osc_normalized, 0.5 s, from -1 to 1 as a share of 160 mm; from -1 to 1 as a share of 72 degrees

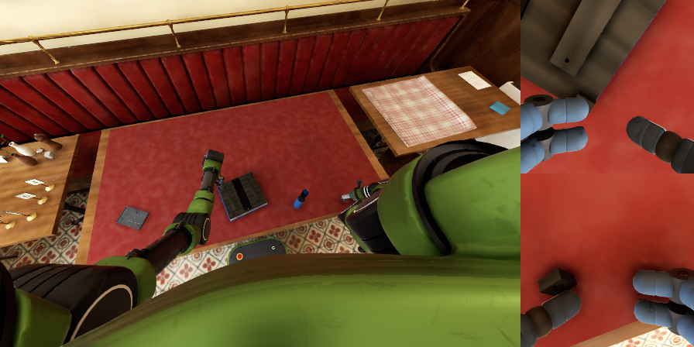R 271 -587 768, 0 -1 -100, -34 -94 1, 36, tips 0 -27 130, 12 26 131, -12 26 131. L 506 146 824, 0 -1 -100, -64 77 -1, 26, tips 0 22 130, 12 -21 130, -12 -21 130. Base. Camera 94 -17 1737, 43 -10 -90, -23 -97 0

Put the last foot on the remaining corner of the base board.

[0.099, 0.062, 0.131, 0.000, 0.000, 0.000, 0.44, 0.000, 0.000, 0.000, 0.000, 0.000, 0.000, 0.000, 0.000, 0.000, 0.000, 0.000, 0.000, 0.000, 0.000, 0.000, 0.59, 0.000, 0.000, 0.000, 0.000, 0.000, 0.000, 0.000, 0.000, 0.000, 0.000, 0.000, 0.000]
